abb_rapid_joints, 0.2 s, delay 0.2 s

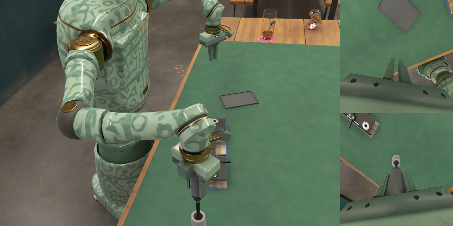R joints 92 72 -75 78 127 -120 -14, 491 -535 214, 0 1 -100, 86 -50 0, 33. L joints 100 55 -95 126 119 -103 -116, 402 218 162, -1 0 -100, -64 -76 1, 12. Torso joints 279. Base. Camera 616 -1026 856, -26 74 -62, 96 27 -9
T_ROB_R: MoveAbsJ [91.9,72.4,-74.6,77.8,127.0,-119.7,-14.1], vmax, fine, tool0;
T_ROB_R: g_MoveTo 32.5;
T_ROB_L: MoveAbsJ [99.8,55.1,-95.5,126.3,119.2,-103.3,-116.4], vmax, fine, tool0;
T_ROB_L: g_MoveTo 12.2;
Set_torso [279.4];
Set_base [0.0,0.0,0.0];

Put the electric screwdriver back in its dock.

T_ROB_R: MoveAbsJ [85.7,72.6,-74.5,77.9,121.5,-110.7,-19.1], vmax, fine, tool0;
T_ROB_R: g_MoveTo 0.9;
